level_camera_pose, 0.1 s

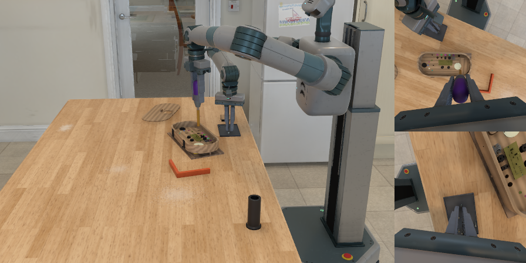R 143 776 2042, 1 100 2, -96 0 27, 10. L -1 567 1831, 3 100 2, 53 0 -85, 34. Base. Camera 1562, 0 36 93, 100 1 0
R536694760501600502404500527010 L500642708503600502553500415034 B500500500

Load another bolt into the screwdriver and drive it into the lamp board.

R536695761501600502403500525010 L500642708503600502553500415024
